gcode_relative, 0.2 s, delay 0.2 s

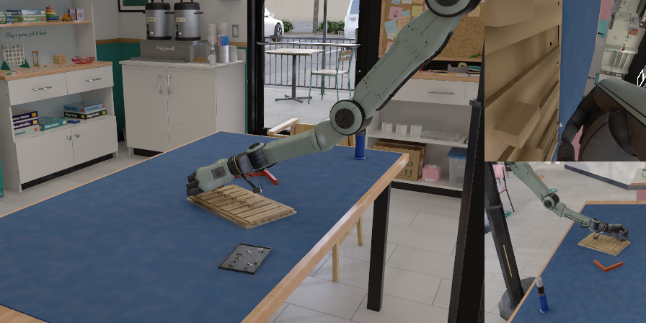R 705 -431 31, 47 -70 -53, 83 55 0, 0, tips 22 46 128, 25 66 131, 8 53 84, -13 49 75. Base. Camera 757 1294 637, -12 -95 -28, -99 12 -1

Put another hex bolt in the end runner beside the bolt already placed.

G91 G1 X-0.1 Y0.0 Z-2.5
